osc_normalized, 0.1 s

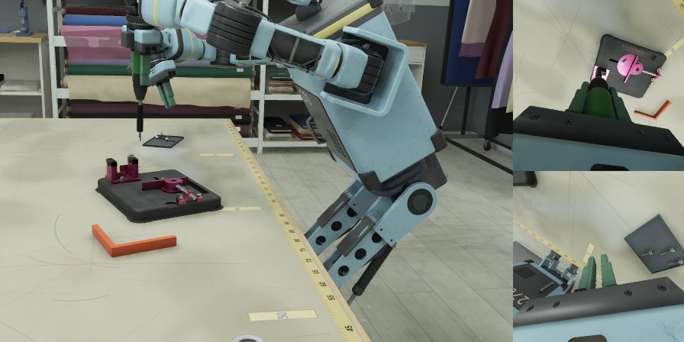R 487 -278 150, -30 31 -90, 55 -72 -43, 11. L 574 95 277, 2 -7 -100, -43 90 -7, 36. Base. Camera 567 1636 488, -18 -94 -28, -98 18 4

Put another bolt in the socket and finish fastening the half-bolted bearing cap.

[-0.005, -0.039, -0.026, 0.023, -0.092, 0.200, 0.81, 0.025, 0.031, -0.038, 0.018, 0.016, -0.001, 1.00, 0.000, 0.000, 0.000]
